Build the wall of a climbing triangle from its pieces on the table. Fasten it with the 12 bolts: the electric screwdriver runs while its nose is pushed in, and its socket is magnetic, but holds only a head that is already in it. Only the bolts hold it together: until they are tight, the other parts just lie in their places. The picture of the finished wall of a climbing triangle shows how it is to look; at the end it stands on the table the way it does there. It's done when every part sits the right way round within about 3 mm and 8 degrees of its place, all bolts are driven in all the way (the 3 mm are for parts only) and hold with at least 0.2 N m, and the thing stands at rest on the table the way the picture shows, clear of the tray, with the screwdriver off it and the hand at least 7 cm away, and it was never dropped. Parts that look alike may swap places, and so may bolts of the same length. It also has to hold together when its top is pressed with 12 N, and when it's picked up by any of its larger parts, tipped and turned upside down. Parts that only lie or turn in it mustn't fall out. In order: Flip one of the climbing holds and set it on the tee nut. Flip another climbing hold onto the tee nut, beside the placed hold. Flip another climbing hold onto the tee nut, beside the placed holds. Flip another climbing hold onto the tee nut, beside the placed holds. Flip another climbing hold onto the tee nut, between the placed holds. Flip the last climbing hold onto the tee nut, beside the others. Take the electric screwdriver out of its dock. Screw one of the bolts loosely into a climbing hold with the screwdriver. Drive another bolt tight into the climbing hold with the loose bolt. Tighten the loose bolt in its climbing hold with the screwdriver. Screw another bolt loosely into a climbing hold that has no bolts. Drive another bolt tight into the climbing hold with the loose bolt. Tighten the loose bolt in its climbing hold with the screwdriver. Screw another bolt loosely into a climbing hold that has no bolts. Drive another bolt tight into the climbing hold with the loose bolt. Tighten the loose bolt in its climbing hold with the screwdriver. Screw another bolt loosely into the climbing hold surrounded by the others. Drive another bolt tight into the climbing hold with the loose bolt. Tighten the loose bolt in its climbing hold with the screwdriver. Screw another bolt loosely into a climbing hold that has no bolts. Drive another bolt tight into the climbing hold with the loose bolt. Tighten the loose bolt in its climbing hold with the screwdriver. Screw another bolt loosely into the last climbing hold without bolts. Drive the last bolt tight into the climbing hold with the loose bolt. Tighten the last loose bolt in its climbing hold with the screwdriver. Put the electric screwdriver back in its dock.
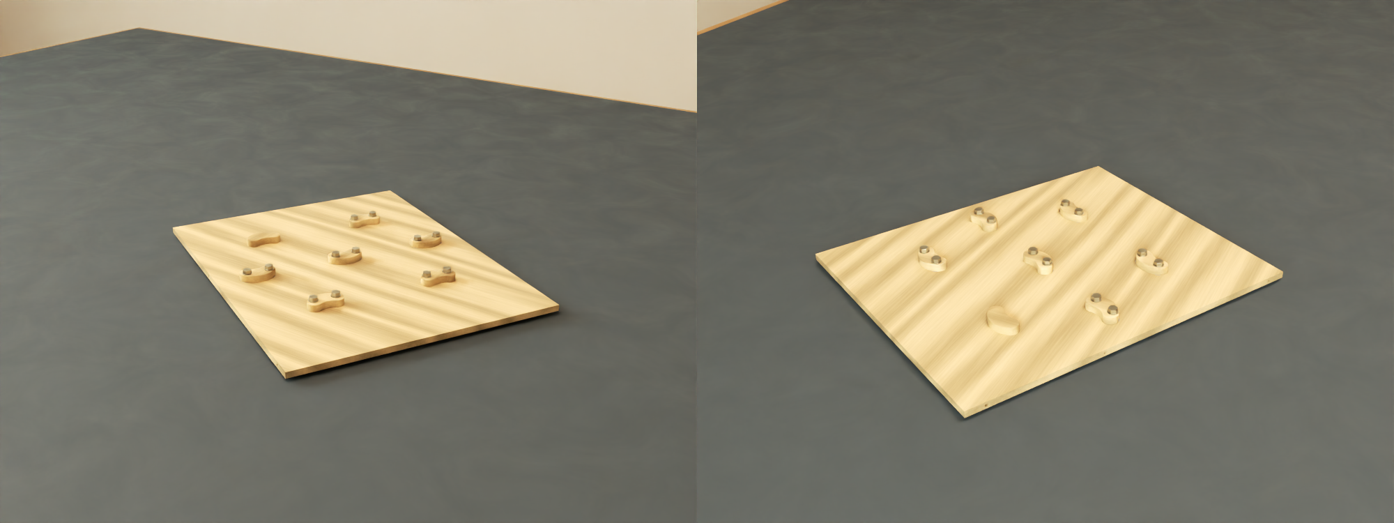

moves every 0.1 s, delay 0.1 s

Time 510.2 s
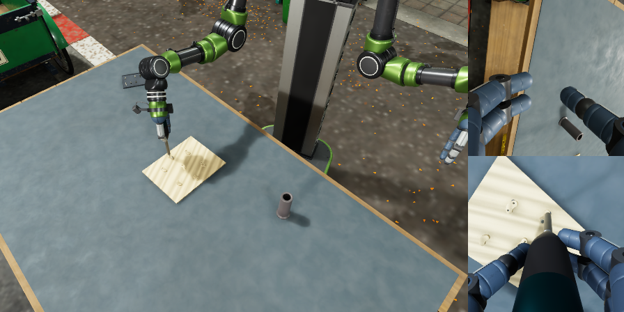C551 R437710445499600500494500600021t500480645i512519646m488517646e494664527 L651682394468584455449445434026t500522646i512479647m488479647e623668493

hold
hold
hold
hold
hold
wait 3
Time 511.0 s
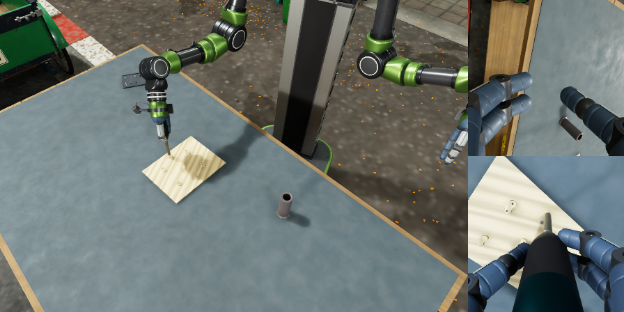C551 R437711446499600500494500600021t500480645i512519646m488517646e494664527 L651682394468584455449445434026t500522646i512479647m488479647e623668493

hold
R500499501
R500501502
R501501502
R502501502
R502499502
R501499503
R499498502
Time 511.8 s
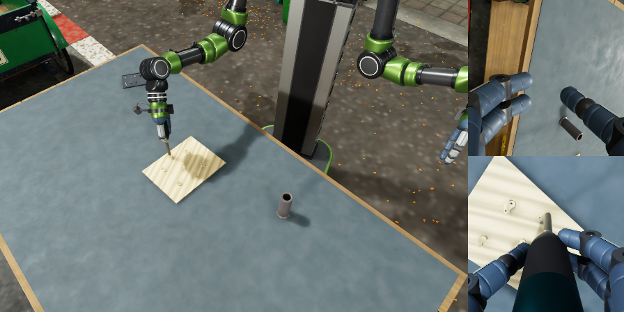C551 R437711446499600500494500600021t500480645i512519646m488517646e495664528 L651682394468584455449445434026t500522646i512479647m488479647e623668493

R498499501
R499499500
R501499500
R502498502
R501498504
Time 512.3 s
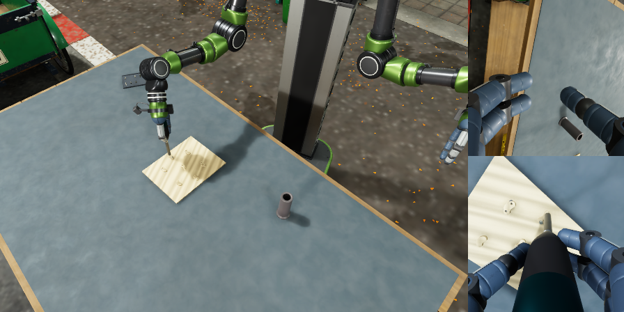C551 R437712446500600499494501600021t500480645i512519646m488517646e495664528 L651682394468584455449445434026t500522646i512479647m488479647e623668493

R499498503
R497498501
R498499498
R501499498
R503499500
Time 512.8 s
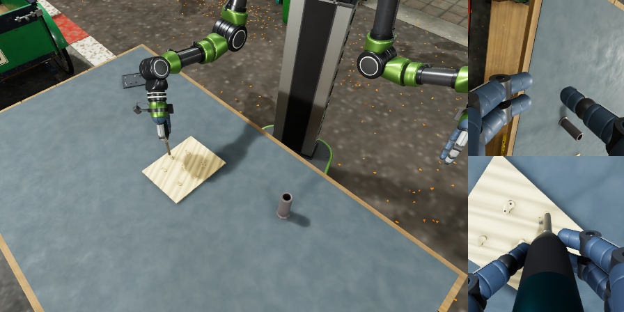C551 R436711446500600499494501600021t500480645i512519646m488517646e494664528 L651682394468584455449445434026t500522646i512479647m488479647e623668493

R503499504
R501499504
R500499502
hold
hold
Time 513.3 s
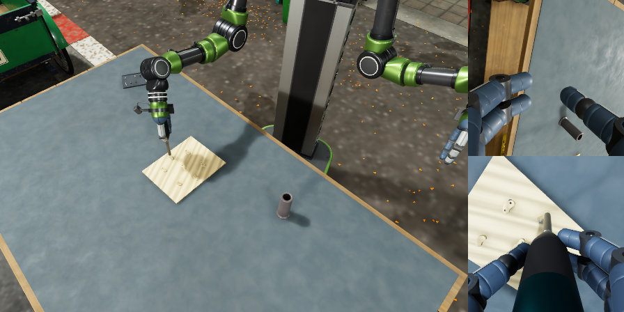C551 R437712446499600499494501600021t500480645i512519646m488517646e495664528 L651682394468584455449445434026t500522646i512479647m488479647e623668493

hold
hold
R500499501
hold
hold
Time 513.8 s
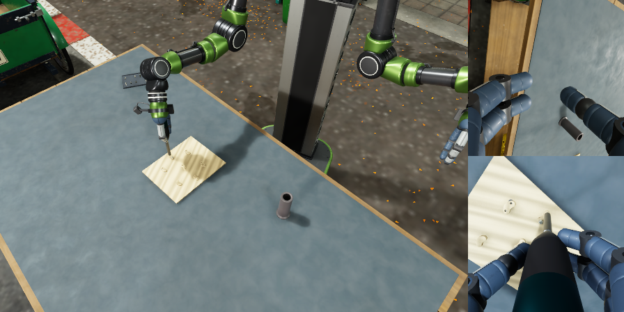C551 R437712446499600499494501600021t500480645i512519646m488517646e495664528 L651682394468584455449445434026t500522646i512479647m488479647e623668493

hold
hold
hold
hold
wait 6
R500500501
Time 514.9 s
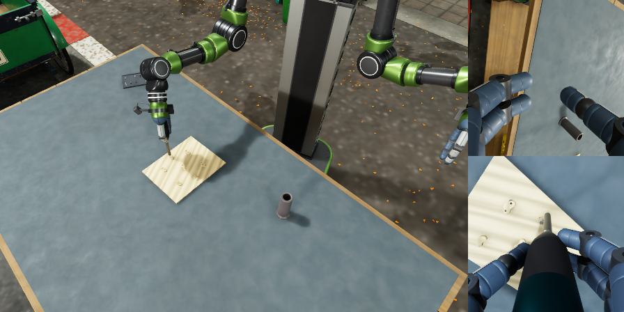C551 R437712446499600499494501600021t500480645i512519646m488517646e495664528 L651682394468584455449445434026t500522646i512479647m488479647e623668493

hold
hold
hold
R500500502
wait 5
R500500501
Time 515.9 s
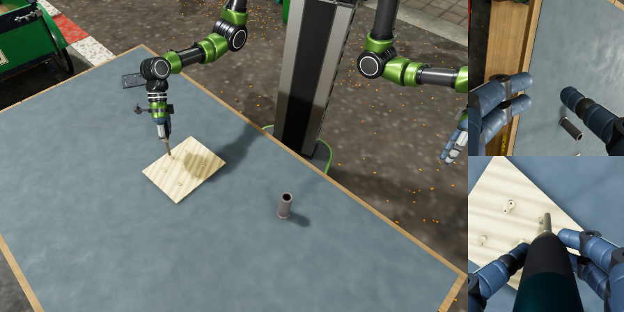C551 R437712446499600499494501600021t500480645i512519646m488517646e495664528 L651682394468584455449445434026t500522646i512479647m488479647e623668493

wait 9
R500502502
R500503502
R500505502
R500506502
hold
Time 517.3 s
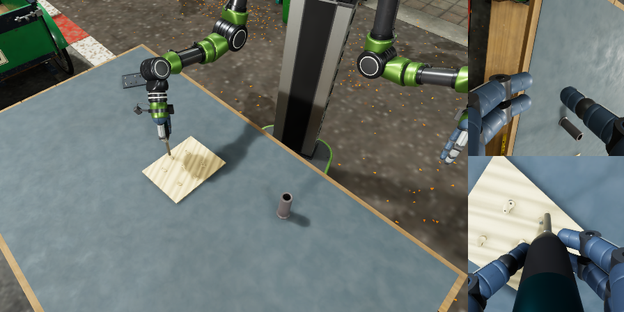C551 R437712446499600499494501600021t500480645i512519646m488517646e495664528 L651682394468584455449445434026t500522646i512479647m488479647e623668493

hold
R500504502
hold
hold
hold
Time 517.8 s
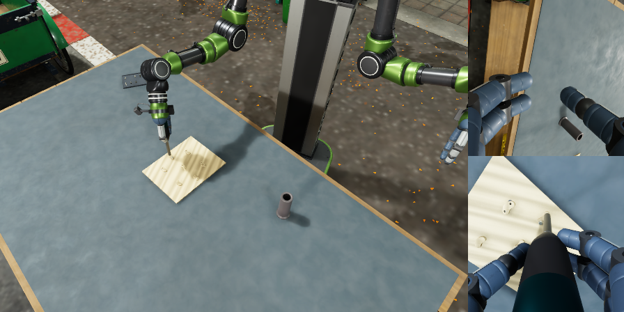C551 R437713446499600499494501600021t500480645i512519646m488517646e495664528 L651682394468584455449445434026t500522646i512479647m488479647e623668493

hold
hold
hold
hold
hold
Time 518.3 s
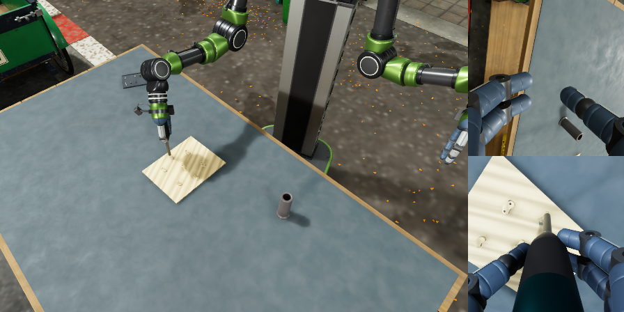C551 R437713446499600499494501600021t500480645i512519646m488517646e495664528 L651682394468584455449445434026t500522646i512479647m488479647e623668493

R500503501
hold
hold
hold
hold
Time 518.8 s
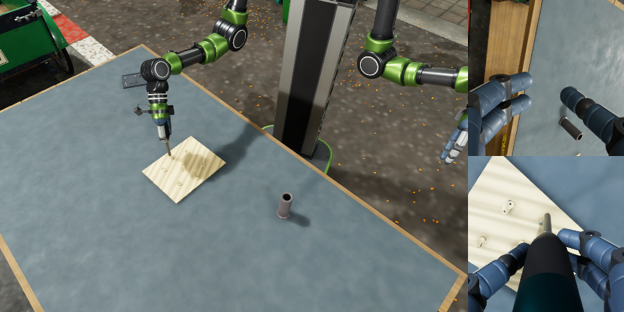C551 R437713446499600499494501600021t500480645i512519646m488517646e495664528 L651682394468584455449445434026t500522646i512479647m488479647e623668493

R500501502
R500499502
hold
R500499501
hold
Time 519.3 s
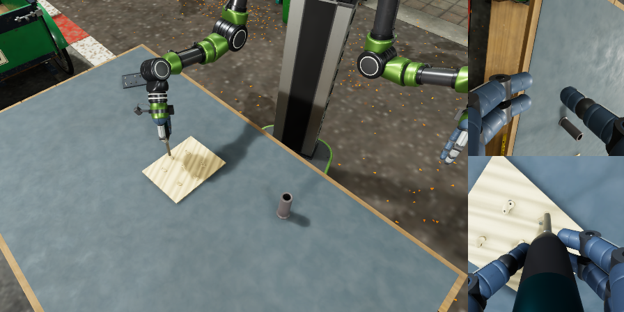C551 R437713446499600499494501600021t500480645i512519646m488517646e495664528 L651682394468584455449445434026t500522646i512479647m488479647e623668493

hold
hold
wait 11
R500501502
R500502502
R500503502
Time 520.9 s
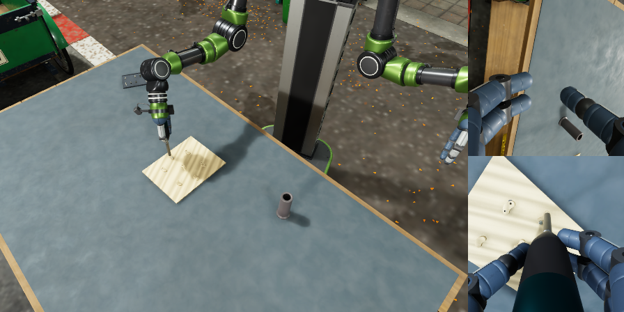C551 R437712446499600499494501600021t500480645i512519646m488517646e495664528 L651682394468584455449445434026t500522646i512479647m488479647e623668493

R500505501
R500506501
R500506501
hold
R500505501
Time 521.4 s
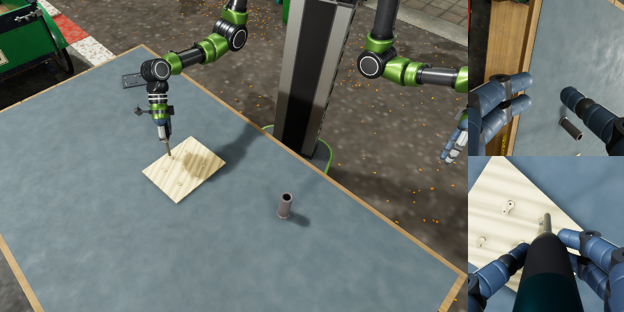C551 R437713446499600499494501600021t500480645i512519646m488517646e495664528 L652682394468584455449445434026t500522646i512479647m488479647e623668493

hold
R500505501
hold
hold
hold
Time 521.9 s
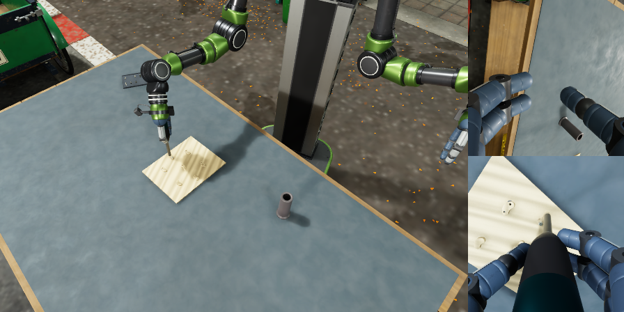C551 R437714446499600499494501600021t500480645i512519646m488517646e495664528 L652682394468584455449445434026t500522646i512479647m488479647e623668493

R500505502
hold
R500505502
hold
R500505502
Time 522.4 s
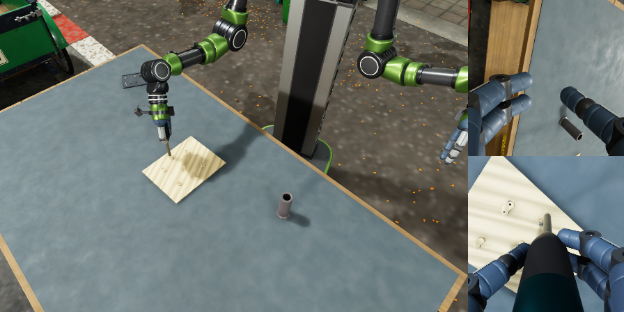C551 R437714446499600499494501600021t500480645i512519646m488517646e495664528 L652682394468584455449445434026t500522646i512479647m488479647e623668493

R500506502
hold
hold
hold
R500505502
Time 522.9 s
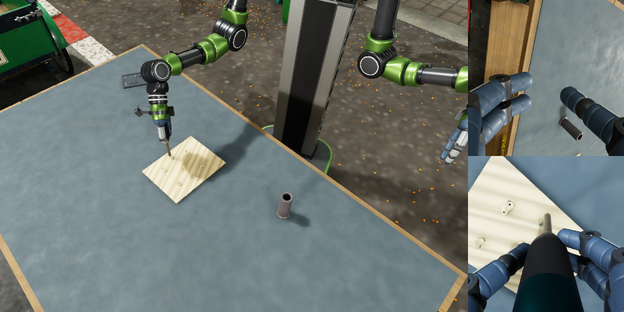C551 R437714446499600499494501600021t500480645i512519646m488517646e495664528 L652682394468584455449445434026t500522646i512479647m488479647e623668493

hold
hold
hold
hold
hold
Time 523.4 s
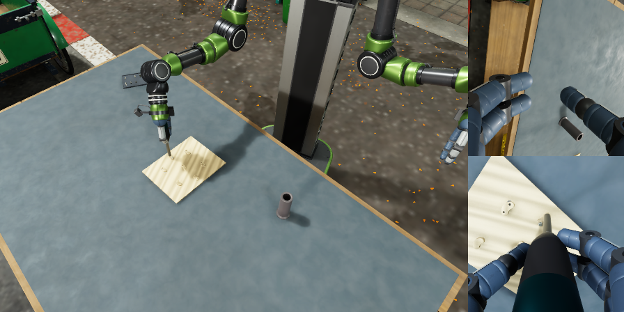C551 R437714446499600499493501600021t500480645i512519646m488517646e495664528 L652682394468584455449445434026t500522646i512479647m488479647e623668493

hold
hold
hold
hold
hold
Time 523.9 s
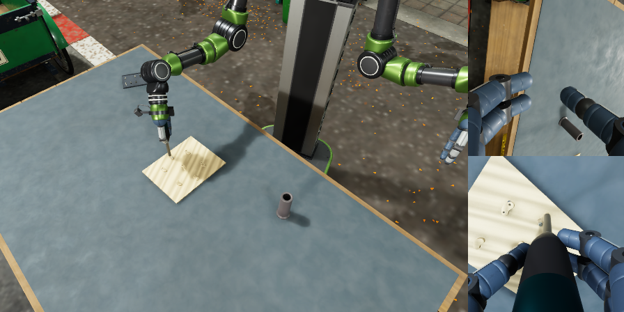C551 R437714446499600499494501600021t500480645i512519646m488517646e495664528 L652682394468584455449445434026t500522646i512479647m488479647e623668493

hold
hold
hold
R500504502
R501502502
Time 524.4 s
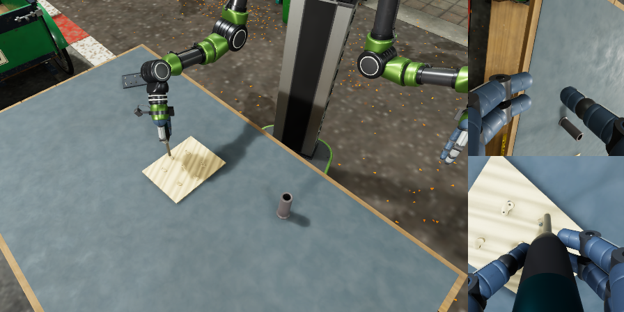C551 R437714446499600499494501600021t500480645i512519646m488517646e495664528 L652682394468584455449445434026t500522646i512479647m488479647e623668493

R503500503500500503500
R511499505498500510500
R521501507495500519500
R529504509493500527500
R533506510492500532500
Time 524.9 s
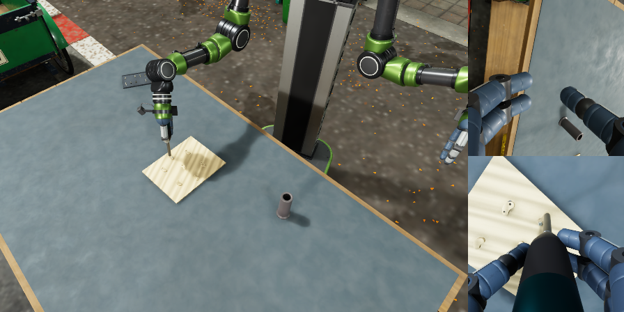C551 R439714447492600498494502600021t500480645i512519646m488517646e499666531 L651682394468584455449445433026t500522646i512479647m488479647e623668493

R531505510493500530500
R526501508494499526500
R516495506495499517500m500482493
R506488503498500508500
R495485498501500495500
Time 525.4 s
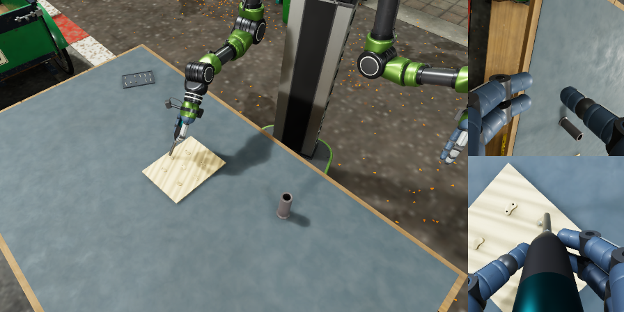C551 R449715449457590490491507599021t500480645i512519646m488517646e515669548 L651682394468584455449445433026t500522646i512479647m488479647e623668493

R486485492504500483500m500482492
R477486486507500472500
R472488484508500466500
R473492485508500468500
R478496490506500475500
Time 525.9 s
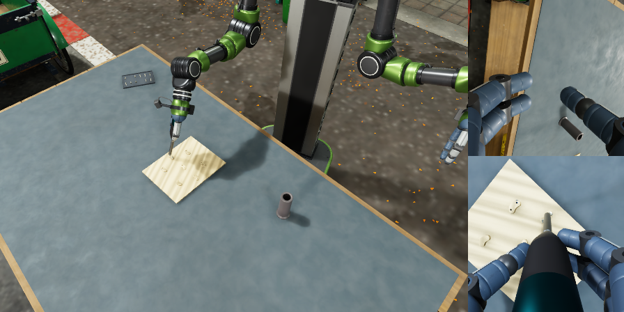C551 R445711446477597494493504600021t500480645i512519646m488517646e506668537 L651682394468584455449445434026t500522646i512479647m488479647e623668493

R487500495504500484500
R494502499
R499503500
R500504500
R500505500
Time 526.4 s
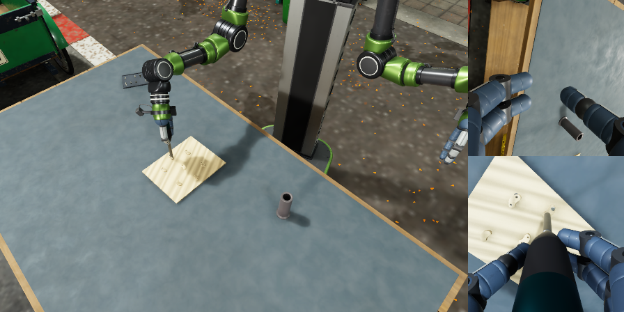C551 R439711443499600500494500600021t500480645i512519646m488517646e495664527 L651681394468584455449445434026t500522646i512479647m488479647e623668493

R500506501
R500507501
R500508501
R501507501
R501507501
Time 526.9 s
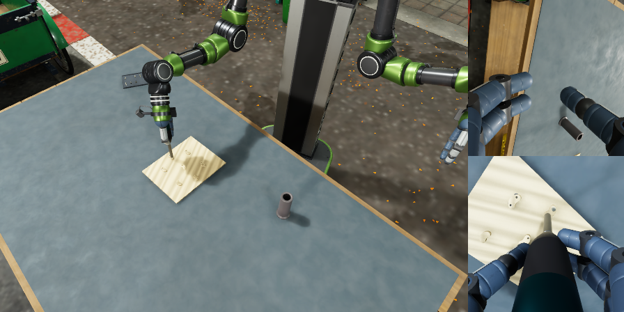C551 R439712443500600500494500600021t500480645i512519646m488517646e495663526 L651682394468584455449445434026t500522646i512479647m488479647e623668493

hold
hold
R500506502
hold
hold
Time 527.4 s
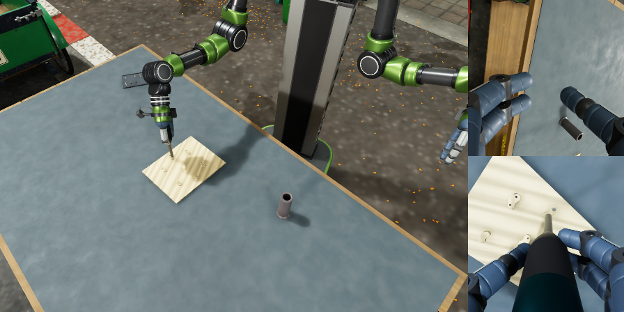C551 R440713443500600500494500600021t500480645i512519646m488517646e495663526 L652682394468584455449445434026t500522646i512479647m488479647e623668493

R500507502
hold
hold
R500507503
hold
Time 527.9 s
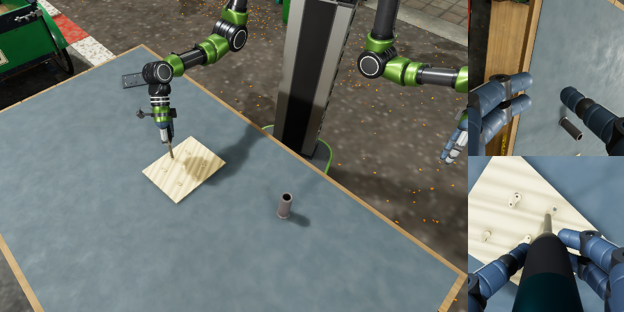C551 R440713443500600500494500600021t500480645i512519646m488517646e495663526 L652682394468584455449445434026t500522646i512479647m488479647e623668493

hold
R500505503
hold
hold
R500506502
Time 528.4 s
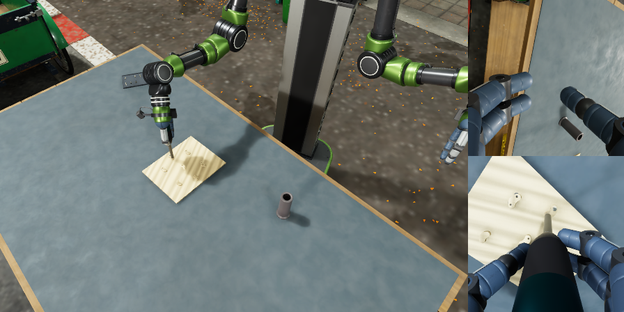C551 R440713443500600499493501600021t500480645i512519646m488517646e495664526 L652682394468584455449445434026t500522646i512479647m488479647e623668493

hold
R500506502
hold
hold
R500506503
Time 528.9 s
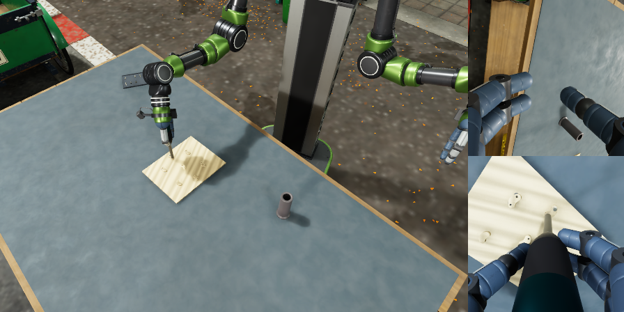C551 R440714443500600499494501600021t500480645i512519646m488517646e495663526 L652682394468584455449445434026t500522646i512479647m488479647e623668493

hold
R500506503
Rm500482493
hold
hold
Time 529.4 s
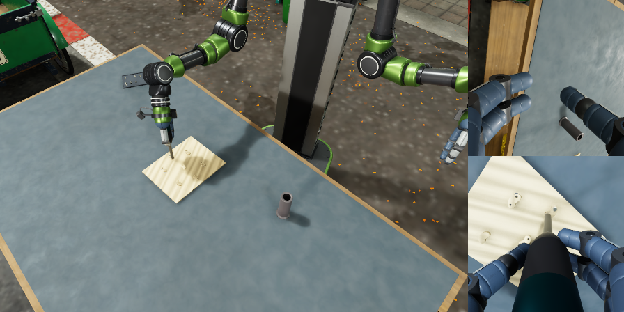C551 R440714443500600499493501600021t500480645i512519646m488517646e495663526 L652682394468584455449445434026t500522646i512479647m488479647e623668493

hold
hold
hold
Ri500482492
hold
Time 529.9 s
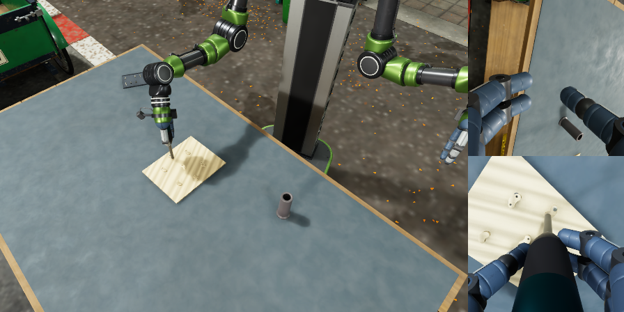C551 R440714443500600499493501600021t500480645i512519646m488517646e495663526 L652682394468584455449445434026t500522646i512479647m488479647e623668493

hold
hold
hold
hold
hold
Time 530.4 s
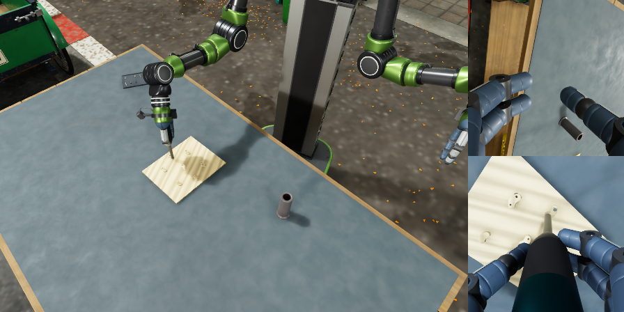C551 R440714443500600499493501600021t500480645i512519646m488517646e495663526 L652682394468584455449445434026t500522646i512479647m488479647e623668493

hold
hold
hold
hold
hold
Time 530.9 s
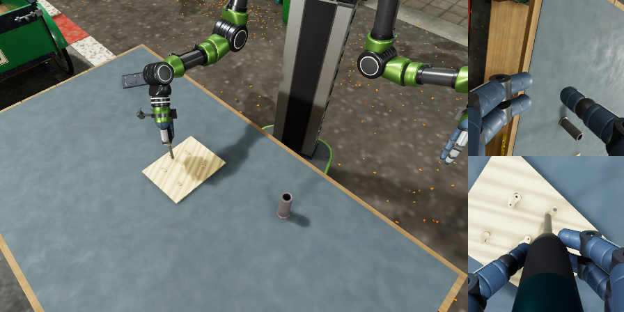C551 R440714443500600499494501600021t500480645i512519646m488517646e495664526 L652682394468584455449445434026t500522646i512479647m488479647e623668493

hold
hold
hold
hold
hold
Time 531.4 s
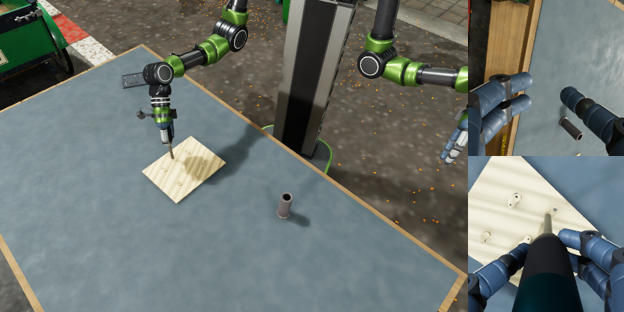C551 R440714443500600499494501600021t500480645i512519646m488517646e495664526 L652682394468584455449445434026t500522646i512479647m488479647e623668493

hold
hold
hold
hold
hold
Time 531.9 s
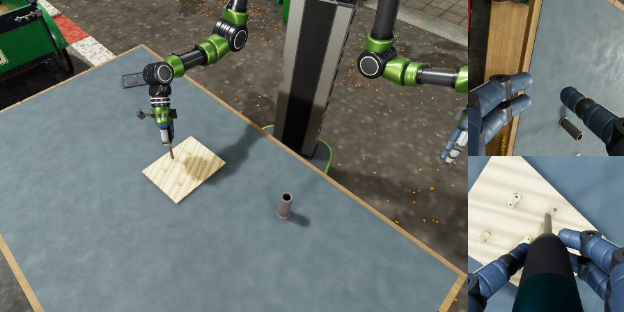C551 R440714443500600499494501600021t500480645i512519646m488517646e495664526 L652682394468584455449445434026t500522646i512479647m488479647e623668493

hold
hold
Ri500482493
hold
hold
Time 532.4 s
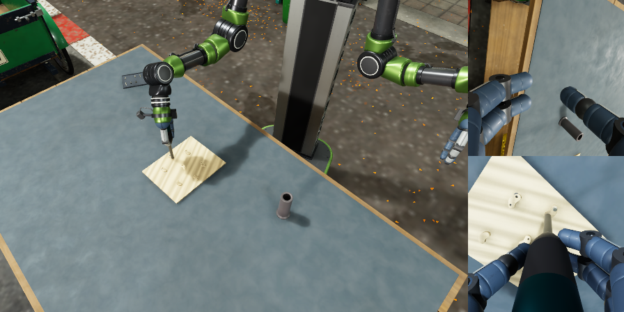C551 R440714443500600499494501600021t500480645i512519646m488517646e495664526 L652682394468584455449445434026t500522646i512479647m488479647e623668493

hold
hold
hold
hold
hold
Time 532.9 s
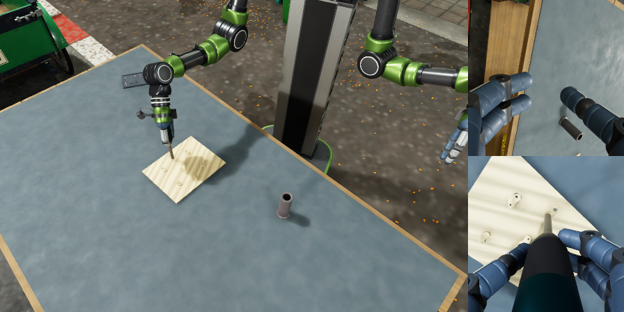C551 R440714443500600499494501600021t500480645i512519646m488517646e495664526 L652682394468584455449445434026t500522646i512479647m488479647e623668493

hold
hold
hold
hold
hold
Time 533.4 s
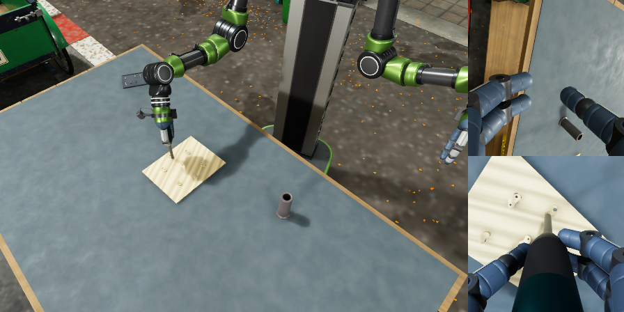C551 R440714443500600499494501600021t500480645i512519646m488517646e495664526 L652682394468584455449445434026t500522646i512479647m488479647e623668493

hold
hold
hold
hold
hold
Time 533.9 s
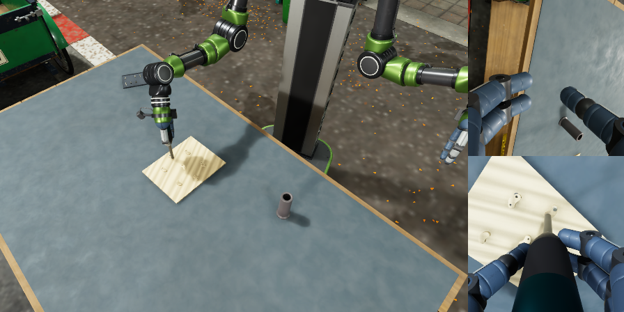C551 R440714443500600499494501600021t500480645i512519646m488517646e495664526 L652682394468584455449445434026t500522646i512479647m488479647e623668493

hold
hold
hold
hold
R500502503500500500500
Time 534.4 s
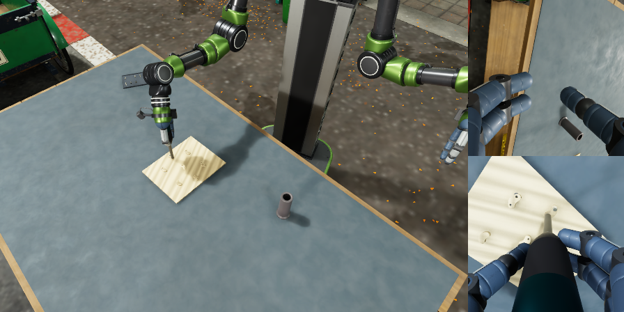C551 R440714443500600499494501600021t500480645i512519646m488517646e495664526 L652682394468584455449445434026t500522646i512479647m488479647e623668493

R498500504498500498500
R491499510492500493500
R484501517486500486500
R479505524480500480500
R476507526477500478500
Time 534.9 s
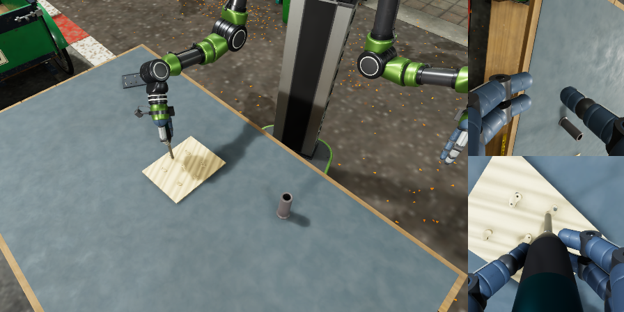C551 R438713445506600493494507600021t500480645i512519646m488517646e494664528 L651682394468584455449445434026t500522646i512479647m488479647e623668493

R477506525478500479500
R481502521481501483500
R488496514487501489500
R492489509
R493486511498499499500
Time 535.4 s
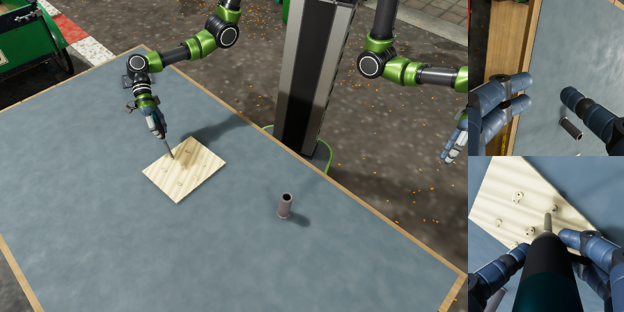C551 R431715452530590468499534594021t500480645i512519646m488517646e487663533 L651681394468584455449445434026t500522646i512479647m488479647e623668493

R490487519501498501500
R483488531502497503500
R476488542503496504500
R471487550504496505500
R469487554505495506500
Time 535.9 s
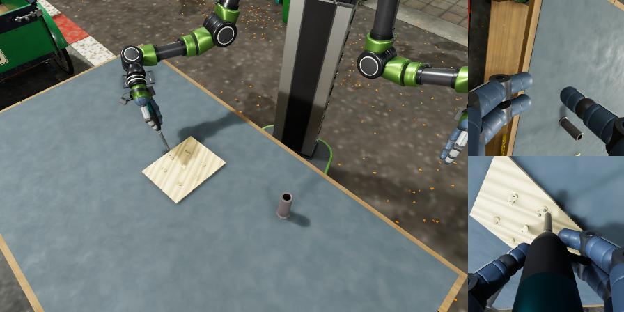C551 R426710460530590468497535594021t500480645i512519646m488517646e485663535 L651682394468584455449445434026t500522646i512479647m488479647e623668493

R468488556505495507500
R468489557505495507500
R468490558505495507500
R469490559505494506500
R470492560505494506500
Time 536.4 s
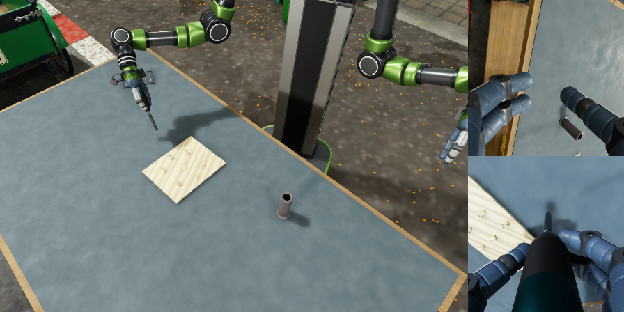C551 R414706481524594475488529595021t500480645i512519646m488517646e480661539 L651681394468584455449445434026t500522646i512479647m488479647e623668493

R470493560506494506500
R470493559505495507500
R470495558505495507500
R470497558505495507500
R470499558506495507500
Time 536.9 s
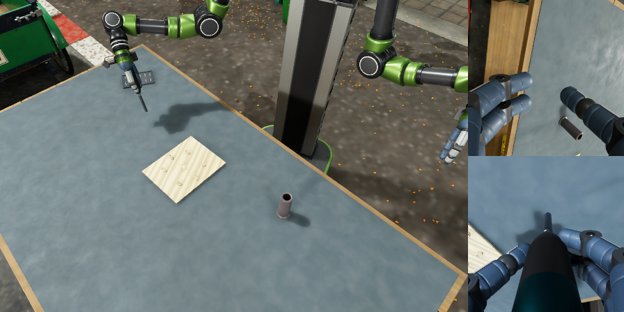C551 R402704504517597482479521595021t500480645i512519646m488517646e474659544 L651681394468584455449445434026t500522646i512479647m488479647e623668493

R471501557506495507500
R471502557505494507500
R471504558505494506500
R471506559505494506500
R471507560505495507500
